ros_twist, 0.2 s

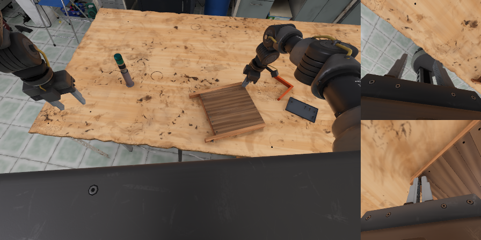R 631 -385 54, 2 8 -100, -94 34 0, 6. L 419 351 268, 0 0 -100, 26 -96 0, 60. Base. Camera 112 -3 721, 44 -3 -90, -6 -100 0

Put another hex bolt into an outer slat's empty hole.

right_twist: {linear: {x: -0.006, y: -0.009, z: -0.009}, angular: {x: 0.58, y: -0.23, z: 0.00}}
right_gripper: {position: 0.000}
left_twist: {linear: {x: 0.000, y: 0.000, z: 0.000}, angular: {x: 0.00, y: 0.00, z: 0.00}}
left_gripper: {position: 0.060}
cmd_vel: {linear: {x: 0.000, y: 0.000}, angular: {z: 0.00}}
